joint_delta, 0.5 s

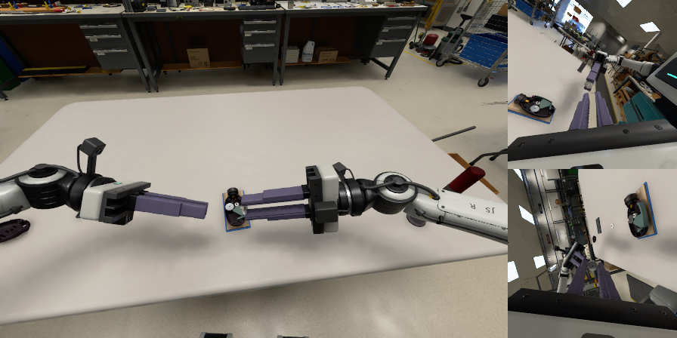R joints 60 57 -83 120 -35 27 26, 356 18 181, -2 98 -21, -32 -21 -92, 26. L joints 83 79 -107 120 -13 45 -60, 340 112 195, -1 -97 -23, -71 -16 69, 15. Torso joints 310. Base. Head 2 47. Camera 149 3 519, 68 2 -73, 3 -100 0

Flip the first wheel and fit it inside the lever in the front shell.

R777398290474242491639474 L659525513554143583912500 T505 B500500500
